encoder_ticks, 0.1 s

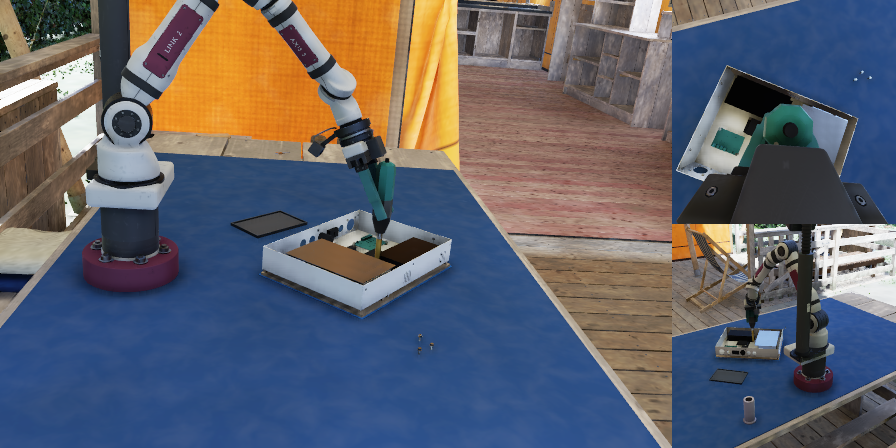R joints -11 26 112 -49 28 64, 463 26 140, 42 -20 -89, -40 -92 1, 34. Camera 283 -1167 557, 7 93 -35, 100 -5 8
1919,2347,3327,1494,2363,2778,34

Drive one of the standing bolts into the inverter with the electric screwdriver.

1918,2343,3327,1498,2370,2771,0
